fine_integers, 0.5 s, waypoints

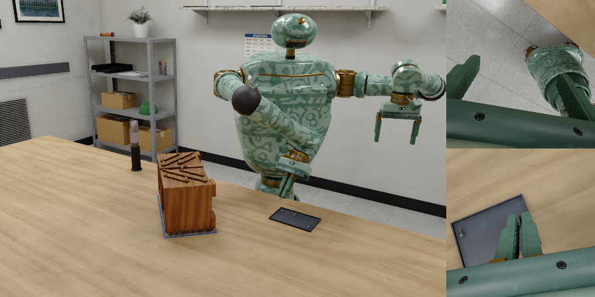R 406 -101 74, 36 -48 -80, -80 -60 0, 6. L 454 249 273, -1 0 -100, -34 -94 0, 100. Base. Camera 1535 -492 626, -94 15 -32, 16 99 2
40615,-10052,7416,24496,-12152,8213,611,45432,24941,27273,30919,-5351,-93,9970,0,0,0

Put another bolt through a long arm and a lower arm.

40364,-15903,14506,22556,-18196,2372,0,45440,24942,27254,30925,-5363,-90,9970,28,0,0
